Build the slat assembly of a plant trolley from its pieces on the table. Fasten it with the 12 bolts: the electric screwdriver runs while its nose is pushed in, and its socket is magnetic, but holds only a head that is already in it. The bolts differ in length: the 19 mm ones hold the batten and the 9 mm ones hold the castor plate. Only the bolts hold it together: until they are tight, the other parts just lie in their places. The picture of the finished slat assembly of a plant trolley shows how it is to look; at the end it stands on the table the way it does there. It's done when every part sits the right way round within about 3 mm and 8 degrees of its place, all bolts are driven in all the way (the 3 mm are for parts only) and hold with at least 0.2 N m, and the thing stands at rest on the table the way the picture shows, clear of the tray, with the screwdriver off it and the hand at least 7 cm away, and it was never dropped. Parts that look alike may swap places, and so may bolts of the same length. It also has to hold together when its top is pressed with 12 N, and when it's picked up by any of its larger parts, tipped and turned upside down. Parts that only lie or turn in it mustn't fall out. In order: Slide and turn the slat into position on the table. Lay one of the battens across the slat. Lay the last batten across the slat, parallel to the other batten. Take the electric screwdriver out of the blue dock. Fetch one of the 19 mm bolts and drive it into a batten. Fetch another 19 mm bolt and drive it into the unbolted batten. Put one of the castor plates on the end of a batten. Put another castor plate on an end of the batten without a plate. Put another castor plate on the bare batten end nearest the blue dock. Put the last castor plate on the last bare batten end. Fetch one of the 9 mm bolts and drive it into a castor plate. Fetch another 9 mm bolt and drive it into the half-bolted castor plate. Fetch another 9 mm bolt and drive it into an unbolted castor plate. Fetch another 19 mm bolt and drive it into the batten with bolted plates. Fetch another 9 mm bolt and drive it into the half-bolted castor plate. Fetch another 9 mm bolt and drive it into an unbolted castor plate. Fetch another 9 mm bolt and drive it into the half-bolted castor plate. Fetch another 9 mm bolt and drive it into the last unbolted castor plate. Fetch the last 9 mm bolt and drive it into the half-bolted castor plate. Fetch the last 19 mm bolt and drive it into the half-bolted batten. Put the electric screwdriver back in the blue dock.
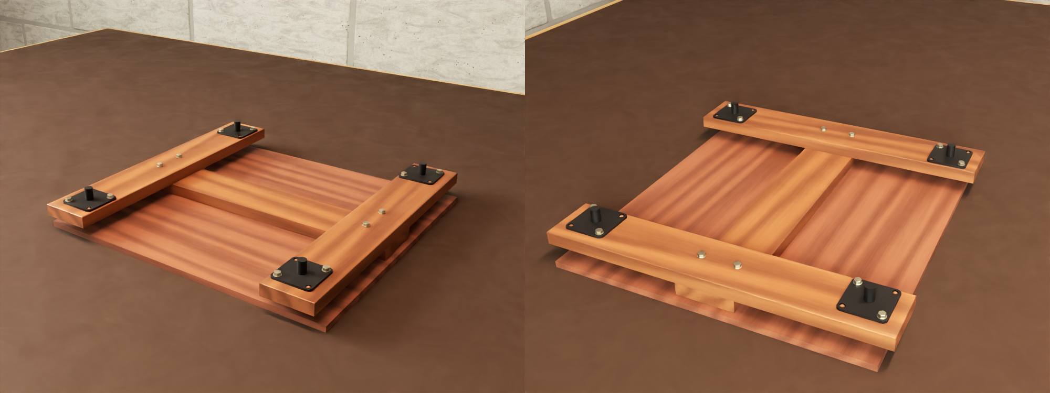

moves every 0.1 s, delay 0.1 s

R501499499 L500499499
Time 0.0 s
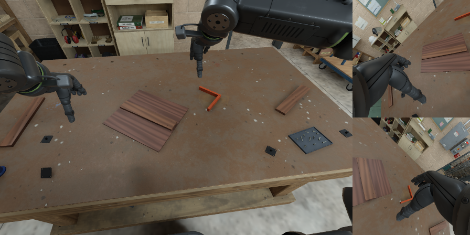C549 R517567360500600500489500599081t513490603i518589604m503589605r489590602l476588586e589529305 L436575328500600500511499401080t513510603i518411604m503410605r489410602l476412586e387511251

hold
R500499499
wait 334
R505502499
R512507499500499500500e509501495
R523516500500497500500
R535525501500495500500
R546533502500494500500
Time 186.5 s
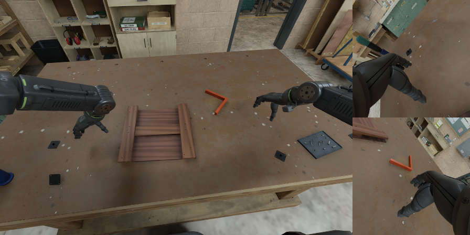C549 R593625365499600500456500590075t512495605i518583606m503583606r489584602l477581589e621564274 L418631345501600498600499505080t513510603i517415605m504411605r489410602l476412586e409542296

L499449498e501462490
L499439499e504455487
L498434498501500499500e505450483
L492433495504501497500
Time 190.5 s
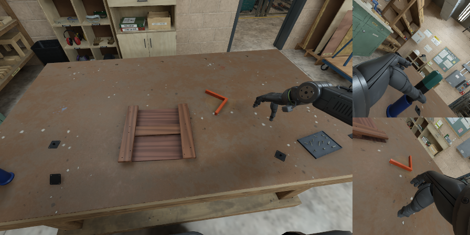C549 R593625365500600500456500590075t512495605i518583606m503583606r489584602l477581589e621564275 L332609293555496583583507445080t513510603i517415605m504410605r489410602l476412586e394606212

hold
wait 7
L501499499
L504499504
L508499511
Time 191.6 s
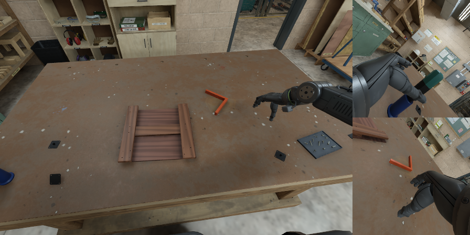C549 R593625365500600500456500590075t512495605i518583606m503583606r489584602l477581589e621564275 L332610293555497583583507445080t513510603i517415605m504410605r489410602l476412586e394606213

L515498522e502502498
L522498532
L526498536499500501500e503503498
L527498535
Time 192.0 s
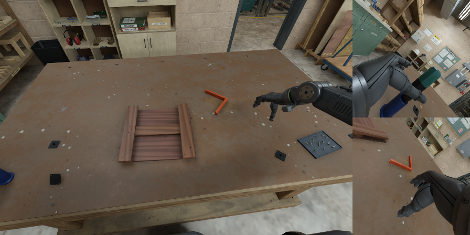C549 R593625365500600500456500590075t512495605i518583606m503583606r489584602l477581589e621564275 L337610300555497583583507445080t513510603i517415605m504410605r489410602l476412586e395607212

L523499529
L518499523500500500500
L514499519
L513499516
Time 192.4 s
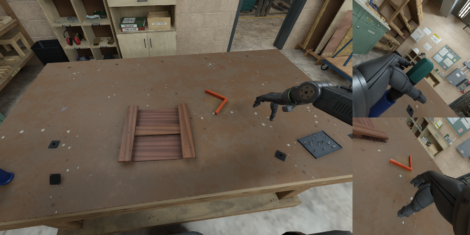C549 R593625365500600500456500590075t512495605i518583606m503583606r489584602l477581589e621564274 L344609309555498583583507445080t513510603i517415605m504410605r489410602l476412586e396609213

L512499516
L512500516
L511500515
L510500514
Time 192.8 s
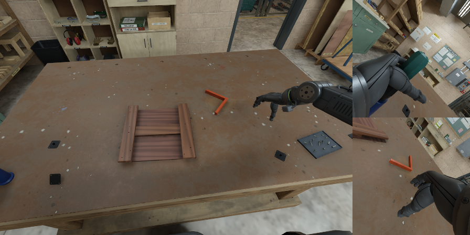C549 R593625365500600500456500590075t512495605i518583606m503583606r490584602l477581589e621564274 L347609315555498583583507445080t513510603i517415605m504410605r489410602l476412586e397610214

L507500510
hold
hold
hold
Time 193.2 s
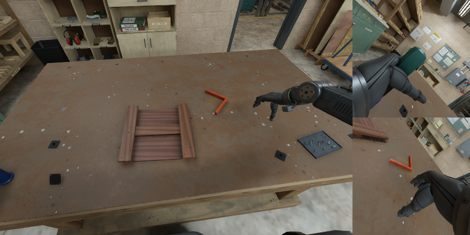C549 R593625365500600500456500590075t512495605i518583606m503583606r490584602l477581589e621564274 L350609318555498583583507445080t513510603i517415605m504410605r489410602l476412586e398611216

hold
hold
hold
hold
Li499496499m499510501r500505501l500501501
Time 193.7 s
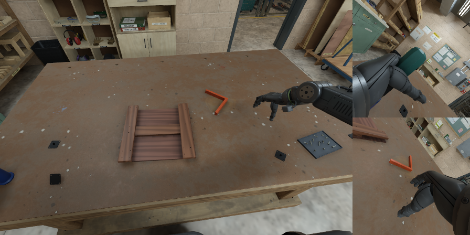C549 R593625365500600500456500590075t512495605i518583606m503583606r489584602l477581589e621564275 L350609318556498583583507445080t513510603i517415605m504410605r489410602l476412586e398611216

Li497496499m500537490r500528498l502515506
Li496497499m501550470r501552478l505542501
Lm502539461r502548460l506554479
Lm501519469r501528457l504539462
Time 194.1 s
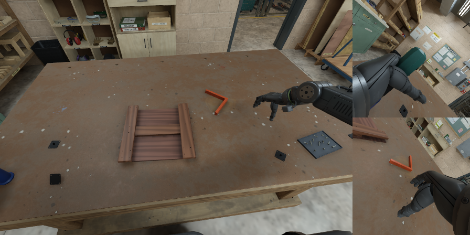C549 R593625365500600500456500590075t512495605i518583606m503583606r490584602l477581589e621564275 L350609318556498583583507445065t513511603i514412604m504454588r491450593l479439591e398611216

Lr500508475l501515464
Lm500502493r501501485l500500478
Lm501501493r501500486l501499480
Li500506501m501501491r501500485l501498479
